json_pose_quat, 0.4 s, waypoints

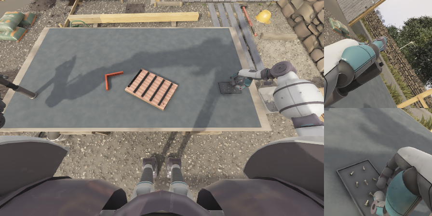R 588 -515 20, -12 12 -98, 81 58 -3, 0, tips 24 44 133, 27 73 136, 9 54 93. L 535 874 174, 87 -49 0, -49 -87 0, 0, tips 83 -118 98, 33 -100 130, 7 -105 138. Base. Head 0 68. Camera 131 0 723, 38 0 -93, 0 -100 0
{"right": {"position": [0.588, -0.515, 0.020], "rotation": [0.084, -0.457, -0.885, -0.027], "gripper": 0.000, "thumb": [0.024, 0.044, 0.133], "index": [0.027, 0.073, 0.136], "middle": [0.009, 0.054, 0.093]}, "left": {"position": [0.535, 0.874, 0.174], "rotation": [0.181, 0.683, -0.180, 0.684], "gripper": 0.000, "thumb": [0.083, -0.118, 0.098], "index": [0.033, -0.100, 0.130], "middle": [0.007, -0.105, 0.138]}, "base": [0.000, 0.000, 0.000], "head": [0.002, 1.185]}

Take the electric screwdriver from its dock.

{"right": {"middle": [0.009, 0.055, 0.093]}, "left": {"position": [0.544, 0.853, 0.175], "rotation": [0.180, 0.684, -0.181, 0.684], "thumb": [0.083, -0.117, 0.099], "index": [0.033, -0.101, 0.130], "middle": [0.007, -0.106, 0.138]}}
